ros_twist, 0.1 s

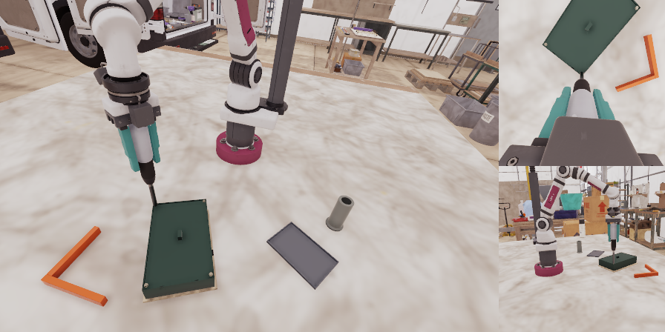R 370 -113 950, 0 1 -100, 87 -50 0, 34. Camera 697 155 1258, -78 -12 -62, -23 97 10

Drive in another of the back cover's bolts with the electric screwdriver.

twist: {linear: {x: -0.001, y: 0.001, z: -0.003}, angular: {x: 0.00, y: 0.00, z: 0.00}}
gripper: {position: 0.000}
